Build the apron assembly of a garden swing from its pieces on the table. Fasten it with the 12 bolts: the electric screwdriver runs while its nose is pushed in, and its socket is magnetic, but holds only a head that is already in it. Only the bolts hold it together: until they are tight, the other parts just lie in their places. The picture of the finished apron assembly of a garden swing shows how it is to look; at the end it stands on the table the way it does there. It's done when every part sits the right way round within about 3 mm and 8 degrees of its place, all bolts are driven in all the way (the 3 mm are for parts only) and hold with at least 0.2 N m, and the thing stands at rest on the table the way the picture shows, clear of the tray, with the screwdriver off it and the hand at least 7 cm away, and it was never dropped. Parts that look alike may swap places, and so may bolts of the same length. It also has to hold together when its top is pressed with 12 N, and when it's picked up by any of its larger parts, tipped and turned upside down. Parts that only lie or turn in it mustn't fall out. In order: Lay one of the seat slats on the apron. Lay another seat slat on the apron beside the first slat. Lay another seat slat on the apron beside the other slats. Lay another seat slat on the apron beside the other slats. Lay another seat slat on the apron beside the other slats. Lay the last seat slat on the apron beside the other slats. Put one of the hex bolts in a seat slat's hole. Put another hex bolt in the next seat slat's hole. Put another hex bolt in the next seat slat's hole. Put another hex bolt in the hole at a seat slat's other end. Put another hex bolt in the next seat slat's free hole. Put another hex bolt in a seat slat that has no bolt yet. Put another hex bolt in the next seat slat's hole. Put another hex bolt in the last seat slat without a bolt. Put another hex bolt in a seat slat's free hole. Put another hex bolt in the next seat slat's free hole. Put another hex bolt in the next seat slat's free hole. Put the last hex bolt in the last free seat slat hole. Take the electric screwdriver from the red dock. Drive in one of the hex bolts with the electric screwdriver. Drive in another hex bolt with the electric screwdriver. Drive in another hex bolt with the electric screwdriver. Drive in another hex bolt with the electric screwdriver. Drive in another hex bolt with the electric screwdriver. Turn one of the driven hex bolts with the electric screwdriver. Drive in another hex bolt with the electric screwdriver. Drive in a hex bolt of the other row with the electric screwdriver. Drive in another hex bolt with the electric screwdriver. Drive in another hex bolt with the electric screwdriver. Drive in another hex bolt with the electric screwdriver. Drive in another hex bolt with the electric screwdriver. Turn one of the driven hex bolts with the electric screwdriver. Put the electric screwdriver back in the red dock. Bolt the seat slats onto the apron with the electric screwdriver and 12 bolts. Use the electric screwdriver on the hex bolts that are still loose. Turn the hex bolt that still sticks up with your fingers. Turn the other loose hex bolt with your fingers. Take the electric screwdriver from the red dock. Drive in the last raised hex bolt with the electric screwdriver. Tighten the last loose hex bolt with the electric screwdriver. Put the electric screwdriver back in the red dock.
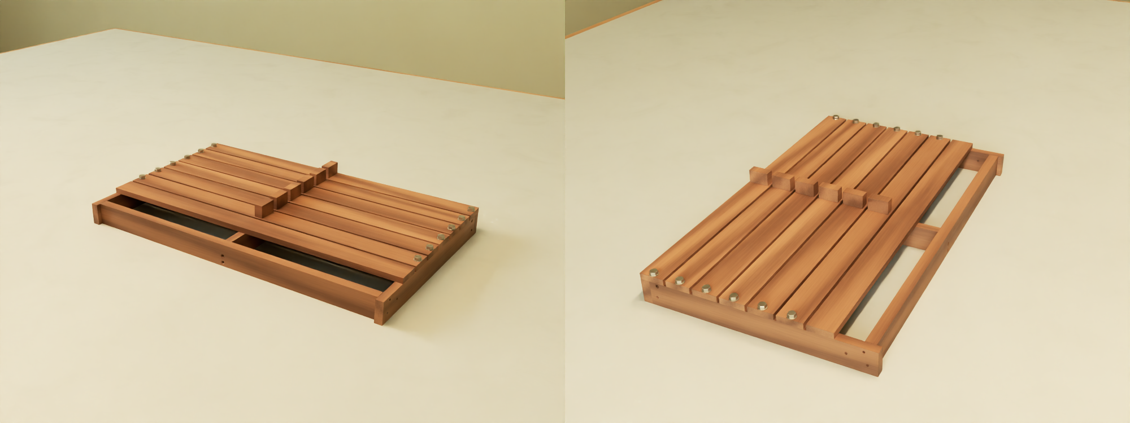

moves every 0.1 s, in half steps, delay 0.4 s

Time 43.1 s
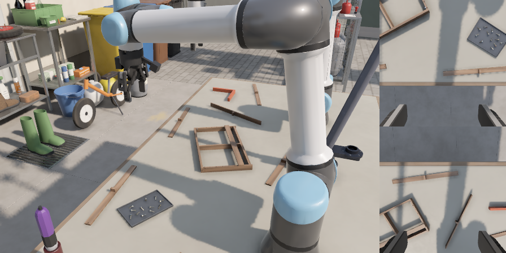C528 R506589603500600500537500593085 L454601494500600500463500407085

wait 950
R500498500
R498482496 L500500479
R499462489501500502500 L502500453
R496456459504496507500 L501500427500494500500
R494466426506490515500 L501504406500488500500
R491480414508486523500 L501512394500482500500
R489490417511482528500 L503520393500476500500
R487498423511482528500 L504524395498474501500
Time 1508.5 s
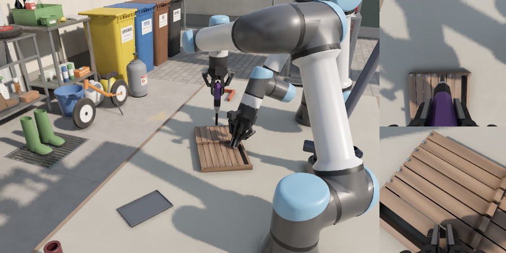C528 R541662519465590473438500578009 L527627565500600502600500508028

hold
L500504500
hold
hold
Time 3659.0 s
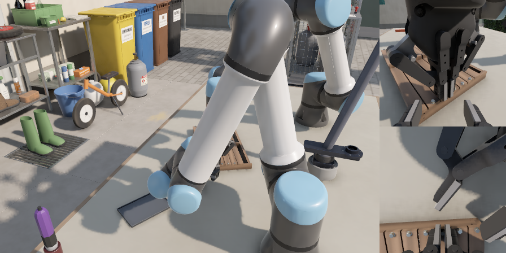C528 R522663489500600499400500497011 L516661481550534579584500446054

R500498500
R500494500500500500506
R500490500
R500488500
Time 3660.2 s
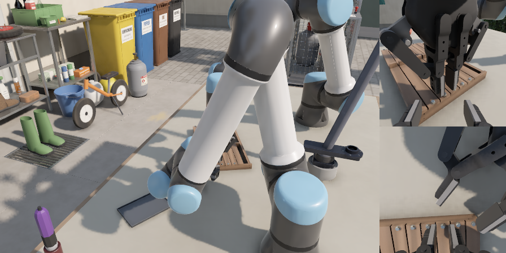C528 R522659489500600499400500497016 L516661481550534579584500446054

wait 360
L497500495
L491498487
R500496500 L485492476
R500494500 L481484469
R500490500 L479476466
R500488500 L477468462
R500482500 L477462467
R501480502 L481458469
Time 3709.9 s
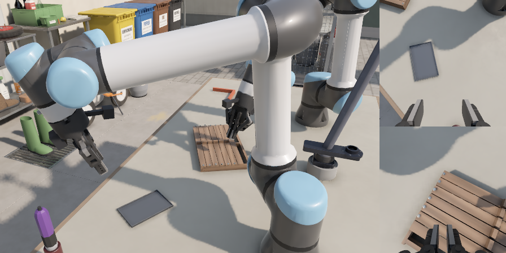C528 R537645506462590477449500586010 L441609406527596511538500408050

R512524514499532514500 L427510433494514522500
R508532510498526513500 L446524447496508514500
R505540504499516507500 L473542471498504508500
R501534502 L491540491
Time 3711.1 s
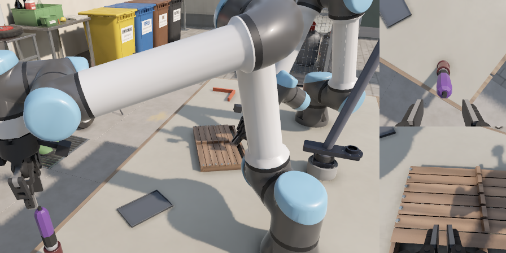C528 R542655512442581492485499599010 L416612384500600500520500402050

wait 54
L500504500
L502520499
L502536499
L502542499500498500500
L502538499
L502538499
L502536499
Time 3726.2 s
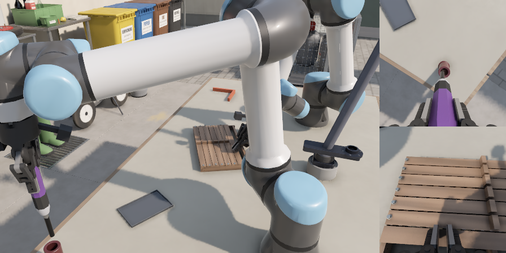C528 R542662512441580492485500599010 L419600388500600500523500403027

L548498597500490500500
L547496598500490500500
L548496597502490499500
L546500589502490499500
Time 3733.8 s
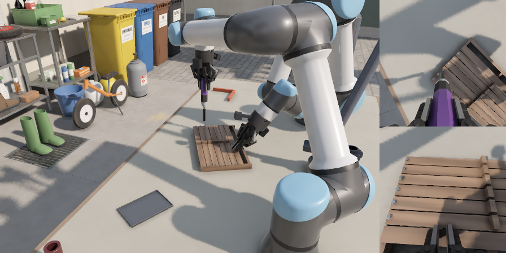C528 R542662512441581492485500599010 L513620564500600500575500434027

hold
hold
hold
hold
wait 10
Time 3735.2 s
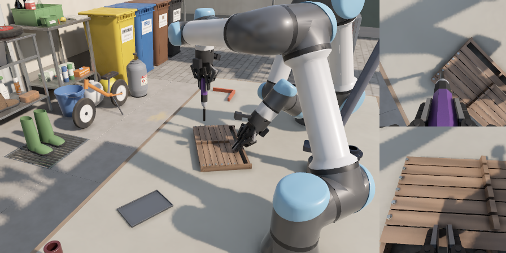C528 R542662512441581492485500599010 L513620564500600500575500434027

hold
hold
hold
hold
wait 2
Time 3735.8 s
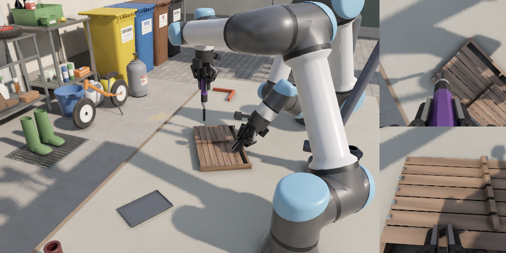C528 R542662512441581492485500599010 L513620564500600500575500434027

hold
hold
hold
hold
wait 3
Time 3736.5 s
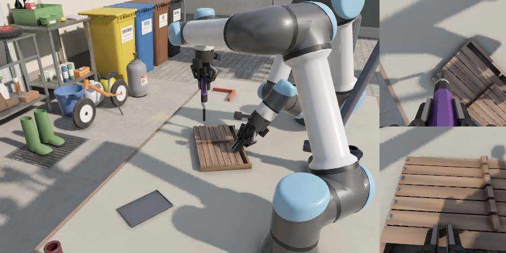C528 R542662512441581492485500599010 L513620564500600500575500434027

hold
hold
hold
hold
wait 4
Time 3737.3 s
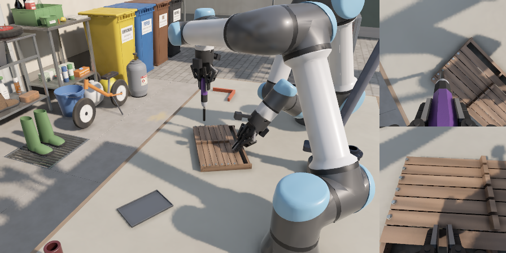C528 R542662512441581492485500599010 L513620564500600500575500434027

hold
hold
hold
hold
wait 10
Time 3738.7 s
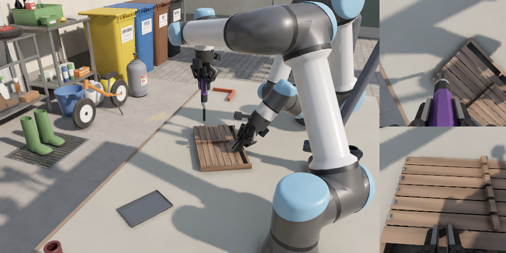C528 R542662512441581492485500599010 L513620564500600500575500434027

hold
hold
hold
hold
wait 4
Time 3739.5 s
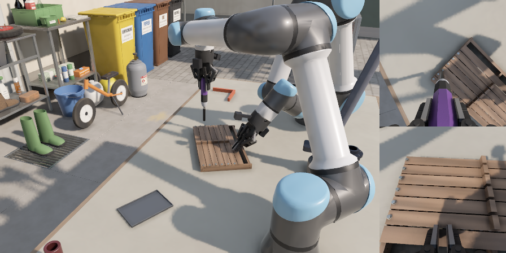C528 R542662512441581492485500599010 L513620564500600500575500434027

hold
hold
hold
hold
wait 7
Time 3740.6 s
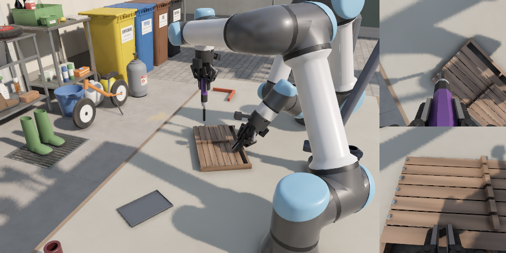C528 R542662512441581492485500599010 L513620564500600500575500434027

hold
hold
hold
hold
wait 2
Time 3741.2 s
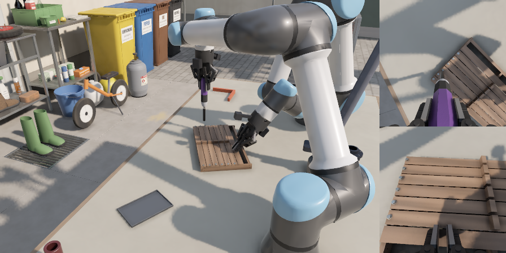C528 R542662512441581492485500599010 L513620564500600500575500434027

hold
hold
hold
hold
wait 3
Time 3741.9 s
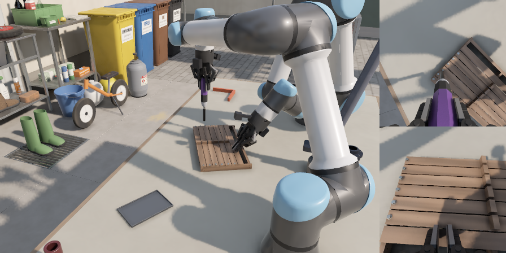C528 R542662512441581492485500599010 L513620564500600500575500434027

hold
L500504500
L503512501
L504516500
L505512502
L503508501
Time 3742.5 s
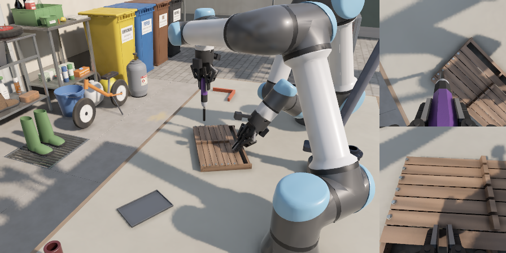C528 R542662512441581492485500599010 L513620564500600500575500434027

L500506500
hold
hold
hold
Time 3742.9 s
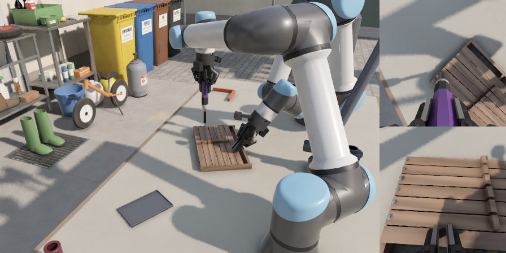C528 R542662512441581492485500599010 L514623564500600500575500434027

hold
hold
hold
hold
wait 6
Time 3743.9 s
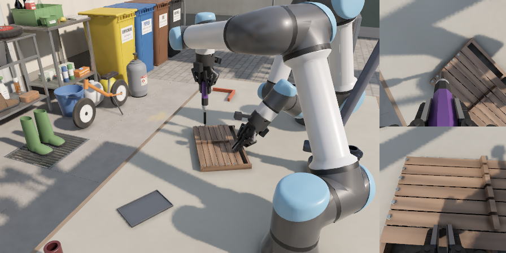C528 R542662512441580492485500599010 L514624564500600500575500434027

hold
hold
hold
hold
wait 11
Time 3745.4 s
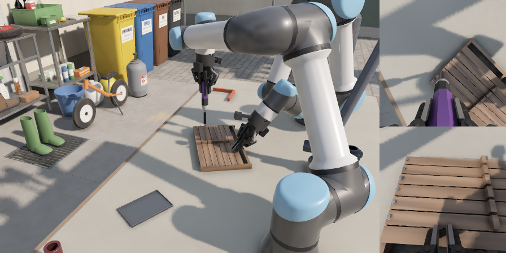C528 R542662512441580492485500599010 L514624564500600500575500434027

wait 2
L500502500
L500504500
L500508500
L500508500
L500506500
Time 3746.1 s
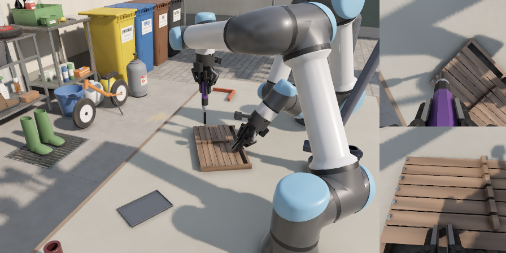C528 R542662512441580492485500599010 L514624564500600500575500434027

L500504500
hold
hold
L502502499
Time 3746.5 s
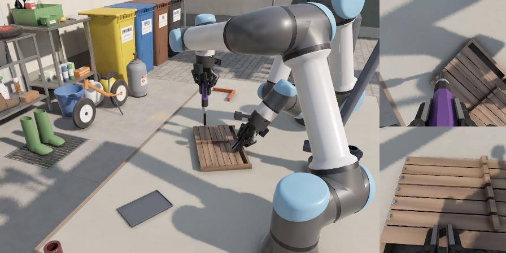C528 R542662512441580492485500599010 L514625564500600500575500434027

L503502501
hold
L503502501
hold
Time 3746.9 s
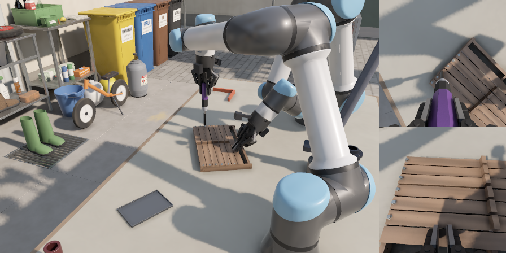C528 R542662512441580492485500599010 L514625564500600500575500434027

hold
L500502500
hold
hold
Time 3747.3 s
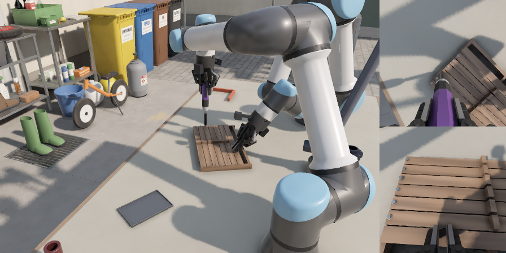C528 R542662512441580492485500599010 L515626564500600500575500434027

hold
hold
hold
hold
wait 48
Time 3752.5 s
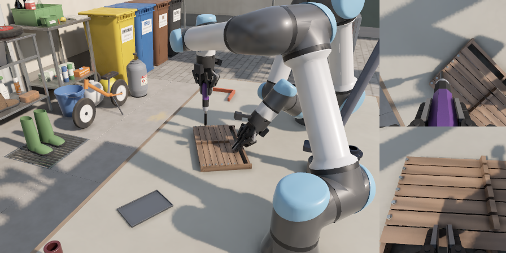C528 R542662512441580492485500599010 L515626564500600500575500434027

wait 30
L500506500
L500510500
L500510500
L500510500
L500512500
hold
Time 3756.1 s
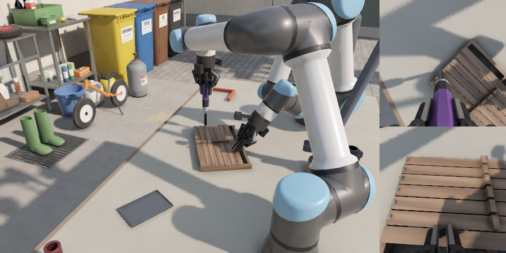C528 R542662512441580492485500599010 L515626564500600500575500434027

L500510500
L500512500
hold
hold
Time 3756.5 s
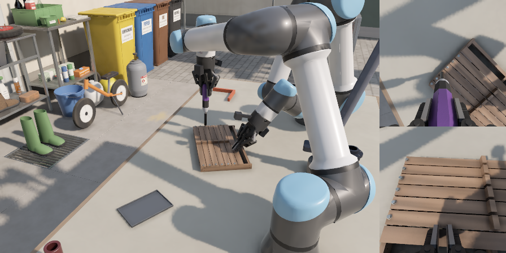C528 R542662512441580492485500599010 L515627564500600500575500434027

L500514500
hold
hold
hold
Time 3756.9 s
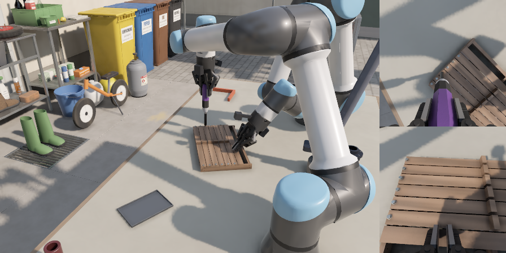C528 R542662512441580492485500599010 L515627564500600500575500434027

hold
hold
hold
hold
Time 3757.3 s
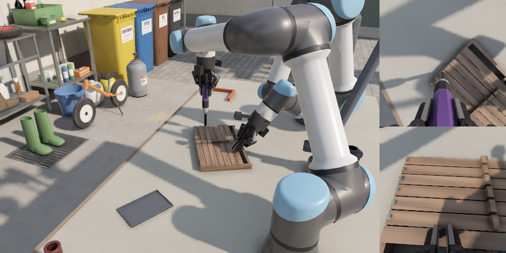C528 R542662512441580492485500599010 L515627564500600500575500434027

hold
hold
hold
hold
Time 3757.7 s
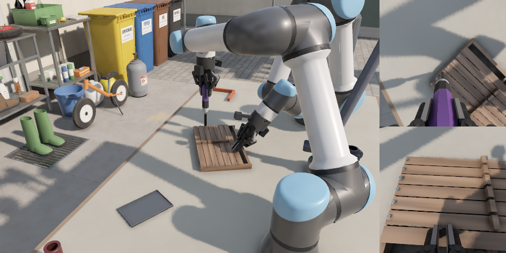C528 R542662512441580492485500599010 L515627564500600500575500434027

hold
hold
hold
hold
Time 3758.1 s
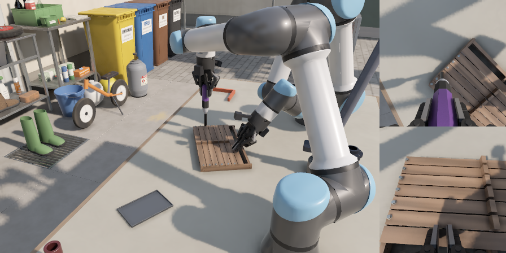C528 R542662512441580492485500599010 L515627564500600500575500434027

hold
hold
hold
hold
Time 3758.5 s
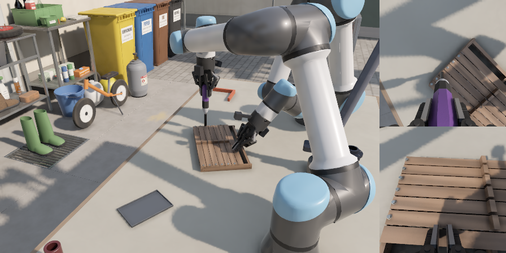C528 R542662512441580492485500599010 L515627564500600500575500434027

L502506499
L502502499
L500500500
hold
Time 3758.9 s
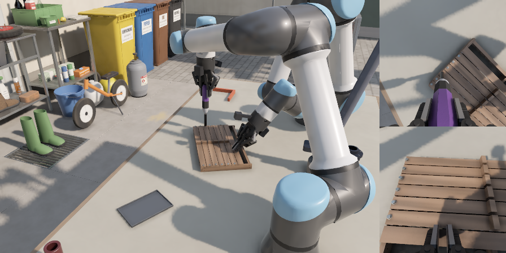C528 R542662512441580492485500599010 L515628564500600500575500434027

L499502498
hold
L500502500
L500502500
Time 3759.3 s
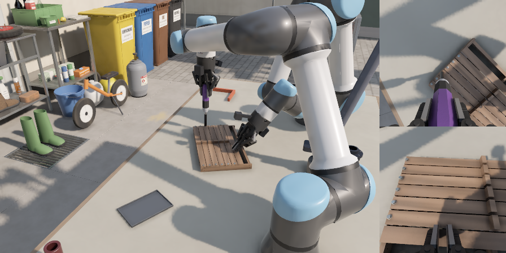C528 R542662512441580492485500599010 L515627564500600500575500434027

hold
L500500500
hold
hold
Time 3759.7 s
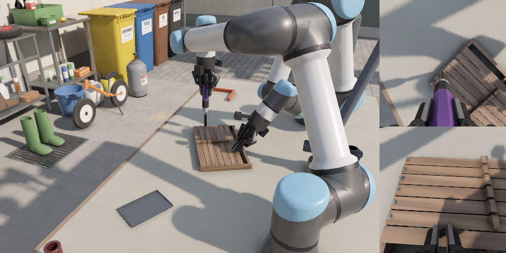C528 R542662512441580492485500599010 L515627564500600500575500434027

hold
hold
hold
hold
